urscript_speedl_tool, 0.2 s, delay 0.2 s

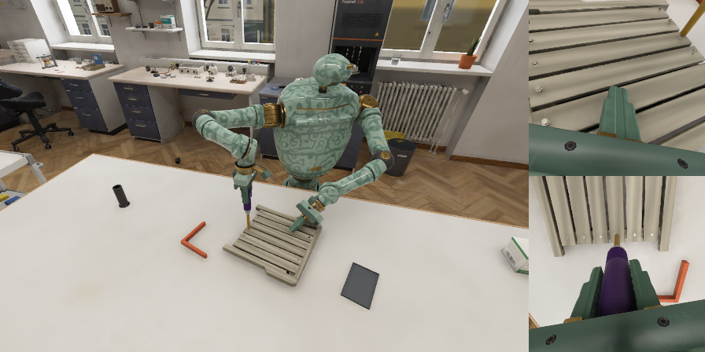R -62 614 719, 1 100 0, -31 0 -95, 30. L 120 781 714, -71 56 -43, -52 0 85, 0. Base. Camera 823, 0 58 81, 100 0 0

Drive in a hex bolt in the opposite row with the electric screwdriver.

speedl(in_tool([0.000, 0.000, 0.014, 0.00, 0.00, 0.00]), a=5) # right
rq_move(208) # right
speedl(in_tool([0.000, 0.000, 0.000, 0.00, 0.00, 0.00]), a=5) # left
rq_move(255) # left
set_base([0.000, 0.000, 0.00])
